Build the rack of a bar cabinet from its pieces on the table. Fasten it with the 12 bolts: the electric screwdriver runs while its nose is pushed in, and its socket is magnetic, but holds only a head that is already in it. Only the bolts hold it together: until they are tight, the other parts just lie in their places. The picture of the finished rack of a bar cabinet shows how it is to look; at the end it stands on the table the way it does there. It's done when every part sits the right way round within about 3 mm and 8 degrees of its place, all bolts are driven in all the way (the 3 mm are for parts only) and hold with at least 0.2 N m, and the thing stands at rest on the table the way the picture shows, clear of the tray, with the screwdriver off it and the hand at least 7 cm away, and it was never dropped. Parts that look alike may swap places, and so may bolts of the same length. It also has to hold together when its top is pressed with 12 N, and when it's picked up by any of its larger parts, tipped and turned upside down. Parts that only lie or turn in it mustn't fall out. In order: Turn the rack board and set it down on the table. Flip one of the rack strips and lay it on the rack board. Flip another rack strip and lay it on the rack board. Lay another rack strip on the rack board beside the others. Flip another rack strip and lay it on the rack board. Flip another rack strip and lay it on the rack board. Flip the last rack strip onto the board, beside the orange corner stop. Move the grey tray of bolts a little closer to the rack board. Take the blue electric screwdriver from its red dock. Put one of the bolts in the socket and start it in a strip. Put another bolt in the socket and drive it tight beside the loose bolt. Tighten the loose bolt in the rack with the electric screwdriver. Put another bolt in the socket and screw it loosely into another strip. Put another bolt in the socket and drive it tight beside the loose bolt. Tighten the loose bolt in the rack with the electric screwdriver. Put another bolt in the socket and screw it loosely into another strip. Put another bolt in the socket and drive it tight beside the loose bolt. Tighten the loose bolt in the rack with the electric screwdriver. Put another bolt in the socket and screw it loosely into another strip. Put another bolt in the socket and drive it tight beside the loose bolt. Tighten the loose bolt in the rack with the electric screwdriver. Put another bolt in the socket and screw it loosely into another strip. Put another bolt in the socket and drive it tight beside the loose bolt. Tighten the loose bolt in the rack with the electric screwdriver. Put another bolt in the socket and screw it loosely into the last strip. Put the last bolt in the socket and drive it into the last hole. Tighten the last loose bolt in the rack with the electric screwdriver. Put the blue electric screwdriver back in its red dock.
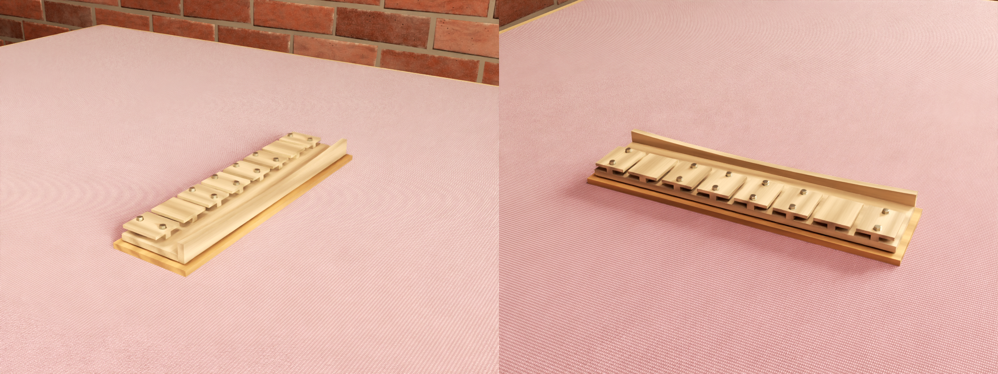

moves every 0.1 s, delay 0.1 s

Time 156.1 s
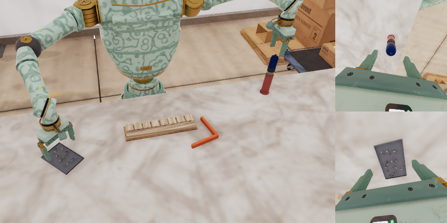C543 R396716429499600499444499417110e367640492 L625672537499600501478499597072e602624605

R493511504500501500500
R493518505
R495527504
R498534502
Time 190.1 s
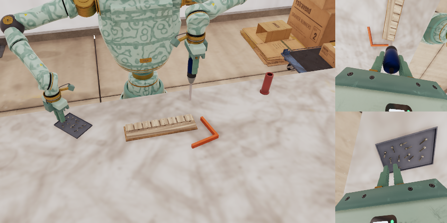C543 R379727479501600499582499443013e339636528 L525661484499600501477499597037e577596533

hold
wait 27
R501502501
R502506504
R502509505500501500500
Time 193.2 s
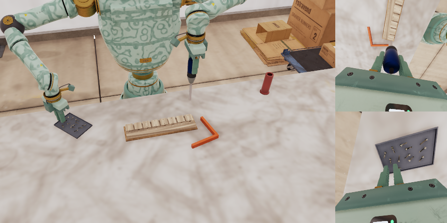C543 R380727479501600499582499443013e339636528 L525661484499600501477499597037e577596533

R502510503
R501509501500500500500
R500506500
hold
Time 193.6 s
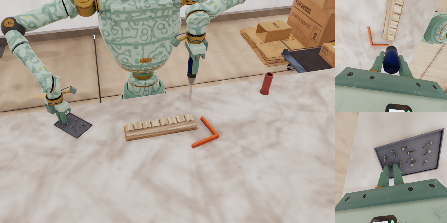C543 R380732480501600499582499442013e340638527 L525661484499600501477499597037e577596533

R500501500
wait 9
R499500500
R499499500
hold
R500499501
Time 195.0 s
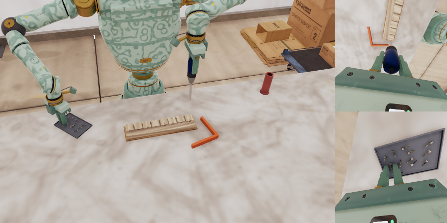C543 R380732480501600499582499443013e340638527 L525661484499600501477499597037e577596533

hold
hold
R500499500
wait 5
R500500501500500500495
hold
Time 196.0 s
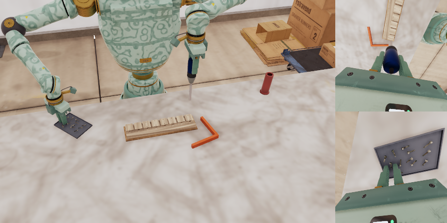C543 R380732480501600499582499443013e340638527 L525661484499600501477499597037e577596533

R500499501500500500497
R500499500
R500499500500500500497
hold
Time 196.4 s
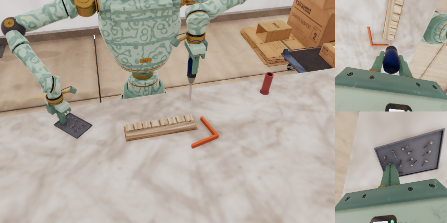C543 R380732480501600499582499443002e340638527 L525661484499600501477499597037e577596533

hold
hold
hold
hold
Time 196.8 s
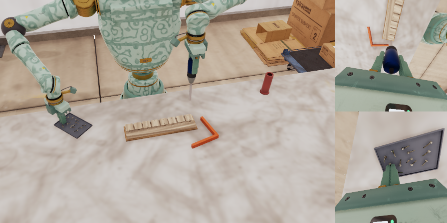C543 R380732480501600499582499443002e340638527 L525661484499600501477499597037e577596533

hold
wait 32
L502498501
L508496501500499500500
L516493501500497500500
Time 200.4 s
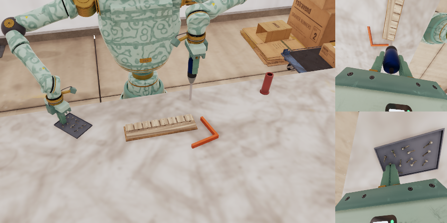C543 R380732480501600499582499443002e340638527 L525661484499600501477499597037e577596534

L525490502500496500500
L532487505500495500500
L539483507500493500500e516489525
L544481510500492500500e515485530
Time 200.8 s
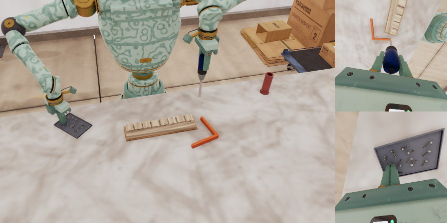C543 R380732480501600499582499443002e340638527 L537657486498600501471499596037e582595540

L547480513500491500500
L548480516500490499500e515489535
L549478519500490499500e512487537
L549478524500489500500e512489539
